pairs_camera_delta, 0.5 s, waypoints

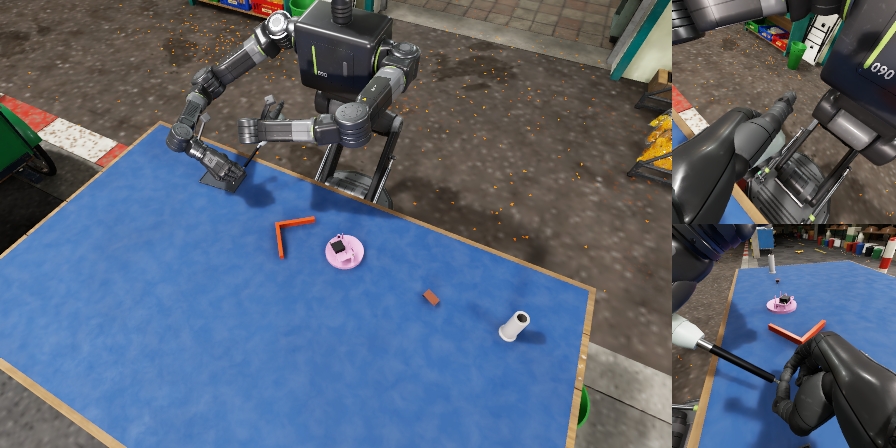R -314 -178 1318, 58 22 79, 55 60 -58, 0, tips 18 39 106, 19 51 108, 7 44 69, -10 41 62, -21 40 56. L -156 -329 1321, 70 10 71, 49 65 -58, 0, tips 67 -95 78, 21 -47 87, 5 -43 83, -11 -37 76, -29 -43 72. Base. Camera 1065, -1 -59 -81

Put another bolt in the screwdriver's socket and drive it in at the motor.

R: position x=+0 y=+0 z=+0 rotation rx=+0.0 ry=-0.1 rz=+0.1 thumb thumb_x=+0 thumb_y=+1 thumb_z=-1 index index_x=+0 index_y=-1 index_z=-1 middle middle_x=+0 middle_y=+0 middle_z=+1 ring ring_x=+0 ring_y=+0 ring_z=+0 little little_x=+0 little_y=+0 little_z=+0 | L: position x=+4 y=-7 z=-1 rotation rx=-0.2 ry=-0.3 rz=+0.0 thumb thumb_x=-3 thumb_y=-1 thumb_z=+1 index index_x=+0 index_y=+1 index_z=-5 middle middle_x=+0 middle_y=+0 middle_z=-6 ring ring_x=+0 ring_y=-2 ring_z=-5 little little_x=+0 little_y=+0 little_z=-2 | base forward=+0 left=+0 turn_left=+0.0
